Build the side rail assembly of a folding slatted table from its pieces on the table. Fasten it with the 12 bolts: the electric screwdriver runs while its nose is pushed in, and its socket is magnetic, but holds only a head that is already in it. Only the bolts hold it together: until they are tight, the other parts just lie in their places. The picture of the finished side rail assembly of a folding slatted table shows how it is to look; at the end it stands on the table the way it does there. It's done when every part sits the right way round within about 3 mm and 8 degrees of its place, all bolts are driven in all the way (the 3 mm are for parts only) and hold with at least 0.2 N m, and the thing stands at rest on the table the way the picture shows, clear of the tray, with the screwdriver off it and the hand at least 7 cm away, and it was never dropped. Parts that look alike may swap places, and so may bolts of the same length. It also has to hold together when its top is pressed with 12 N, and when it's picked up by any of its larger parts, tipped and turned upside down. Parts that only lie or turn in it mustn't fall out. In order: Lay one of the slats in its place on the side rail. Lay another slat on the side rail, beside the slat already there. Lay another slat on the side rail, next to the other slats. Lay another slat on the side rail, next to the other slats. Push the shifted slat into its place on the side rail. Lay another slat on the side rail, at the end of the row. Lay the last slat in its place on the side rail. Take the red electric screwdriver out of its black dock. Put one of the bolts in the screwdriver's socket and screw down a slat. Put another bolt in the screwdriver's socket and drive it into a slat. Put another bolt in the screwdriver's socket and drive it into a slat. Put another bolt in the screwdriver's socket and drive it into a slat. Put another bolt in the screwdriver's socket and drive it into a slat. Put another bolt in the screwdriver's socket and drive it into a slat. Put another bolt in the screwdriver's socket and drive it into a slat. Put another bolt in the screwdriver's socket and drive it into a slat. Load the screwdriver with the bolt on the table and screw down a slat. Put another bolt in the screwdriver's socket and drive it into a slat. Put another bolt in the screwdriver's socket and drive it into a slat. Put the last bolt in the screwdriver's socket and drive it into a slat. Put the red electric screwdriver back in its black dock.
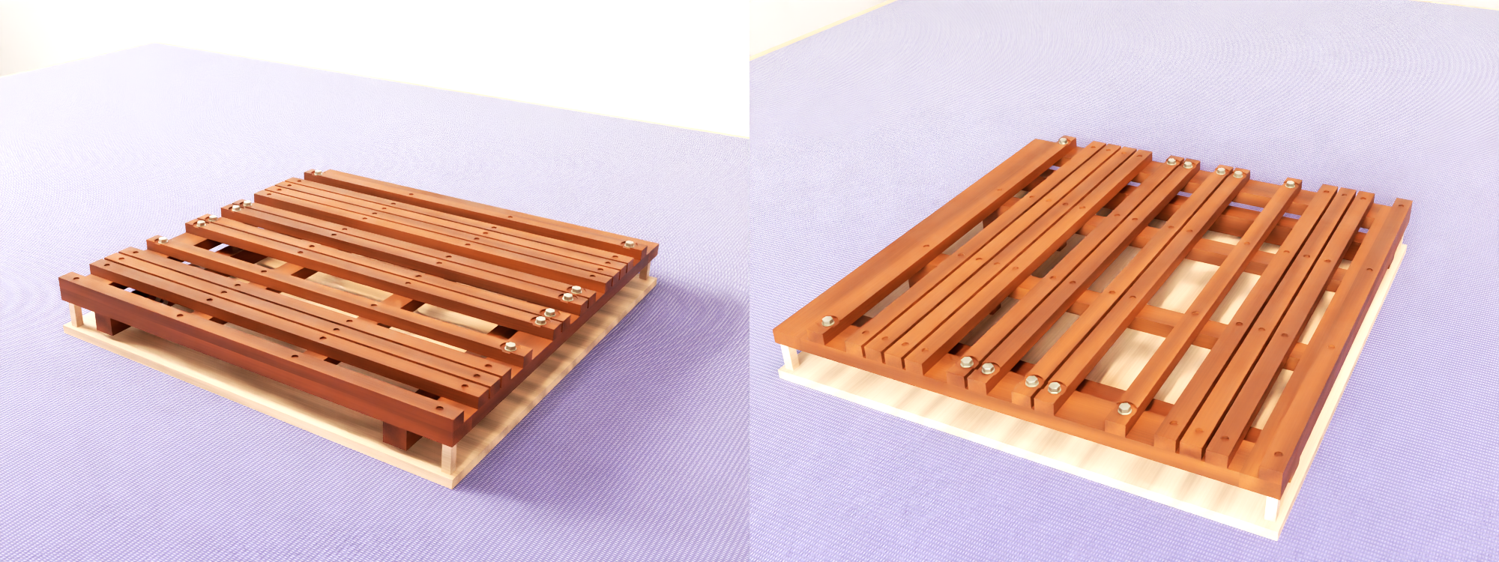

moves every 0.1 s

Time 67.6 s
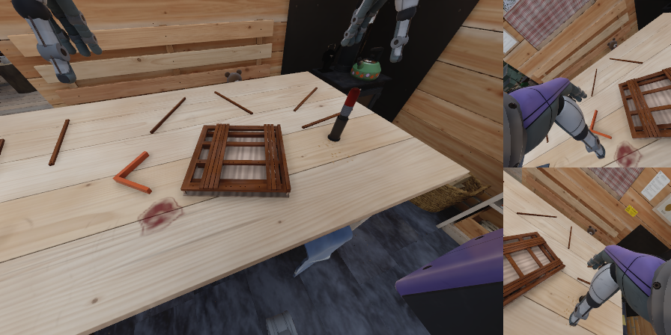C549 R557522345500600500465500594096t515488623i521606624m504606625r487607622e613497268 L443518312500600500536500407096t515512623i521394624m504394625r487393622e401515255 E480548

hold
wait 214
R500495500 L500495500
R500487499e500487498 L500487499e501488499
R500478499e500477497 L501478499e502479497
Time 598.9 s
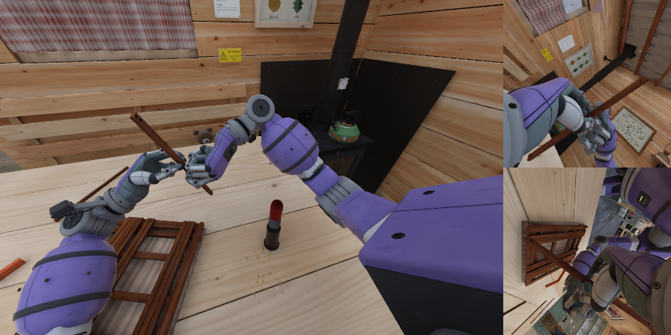C539 R460565326403525499511538408001t518536606i518558607m506545563r490543556e554579316 L459558324598479500508536407007t516463623i523440625m506441624r490457556e436594233 E463539

Lt501492498i500504499
hold
Lm500504498
Lt501491497i499504499m500505498
hold
Rt500506497i501495497
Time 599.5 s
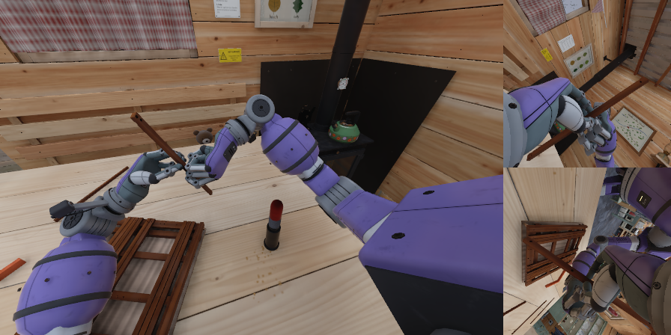C539 R460565326403525499511538408000t518536606i518558607m506545563r490543556e554579316 L459558324598479500508536407007t516463624i523441625m506442625r490457556e436594233 E463539

Rt500502499i500498499
Rt500499500i500501500
Rt500498500
Rt500498500i500502500
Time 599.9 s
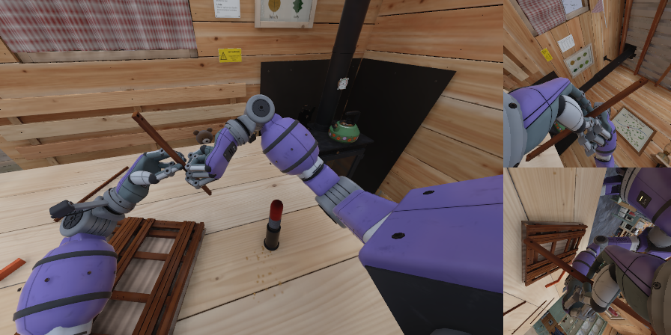C539 R460565326403525499511538408003t518534606i518559607m506545563r490543556e554579316 L459558324598479500508536407007t516463624i523441625m506442625r490457556e436594233 E463539

Rt500497500i500502500
Rt500496501i499504500
Rt500497500
Rt500498500m500499505r500498504
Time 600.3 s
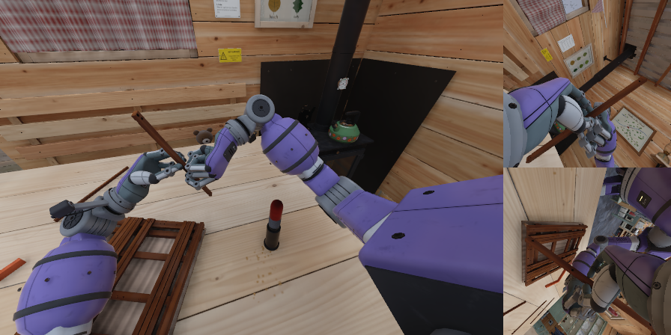C539 R460565326403525499511538408008t518531606i518563607m506545563r490543556e554579316 L459558324598479500508536407007t516463624i523441625m506442625r490457556e436594233 E463539

Rt500499500i500502500m500499506r500497506
Rt500497500i500503500m500500506r500498507
Rt499497500m500500506r500499506
Rm500500505r500500504
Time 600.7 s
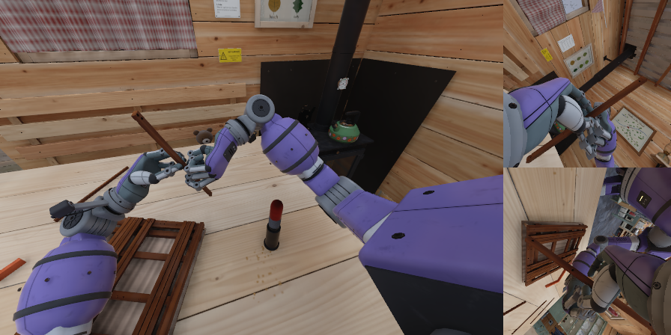C539 R460565326403525499511538408012t518528606i518566607m506544571r490540564e554579316 L459558324598479500508536407007t516463624i523441625m506442625r490457556e436594233 E463539

Rm500499504
R502500500m500500502 Li500505498
R509498500e510496501
R518495501
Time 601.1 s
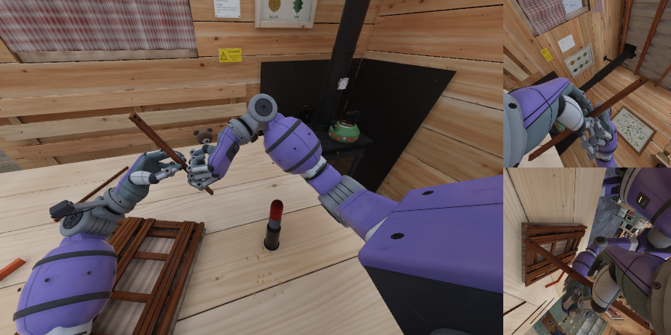C539 R463564326403525499511538408012t517528606i518566607m506544574r490540566e555578316 L459558324598479500508536407007t516463624i524441625m506442625r490457556e436594233 E463539

R525494501 Li499504499
R527495500497501499500
R527496502487503496500
R525499505476506492500
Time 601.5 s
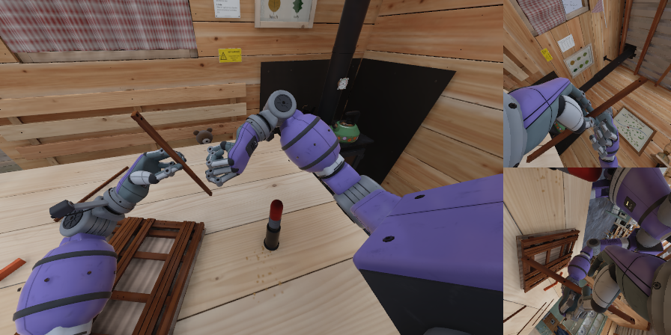C539 R474562327404529499509526404012t517528606i518566607m506544574r490540566e564577315 L459558324598479500508536407007t516463624i523441625m506442625r490457556e436594233 E463539

R520501508469508490500
R514502508467510489500
R513503509466512489500
R512504508467513489500
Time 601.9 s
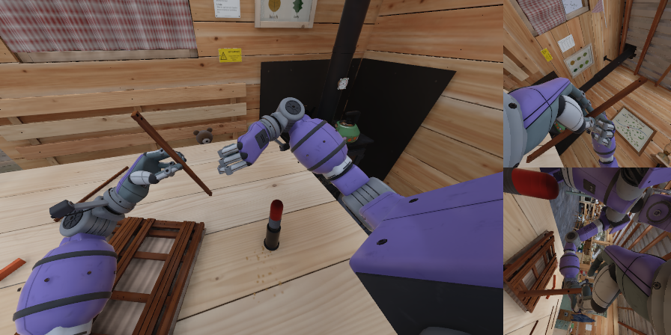C539 R481563331410543496494478403012t517528606i518566607m506544574r490540566e569577313 L459558324598479500508536407007t516463624i523441625m506442625r490457556e436594233 E463539

R512504508467514488500e518498493
R512504509469515488500
R513504509470516488500
R513504508470517488500
